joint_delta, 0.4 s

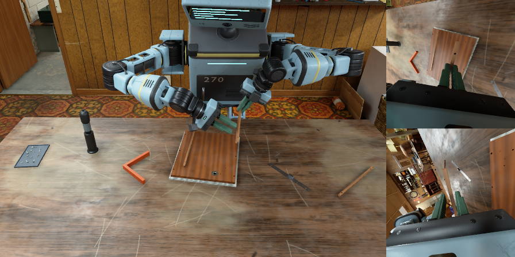R joints 122 42 -96 108 -58 30 59, 516 -5 971, 10 87 -49, -16 -47 -87, 23. L joints 133 40 -92 121 -64 64 -111, 388 47 976, -15 -47 -87, 10 87 -48, 6. Torso joints 360. Base. Camera 1426 -128 1587, -83 -1 -56, -2 100 0

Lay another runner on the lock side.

R502537519514519529483500 L500500500500500500500494
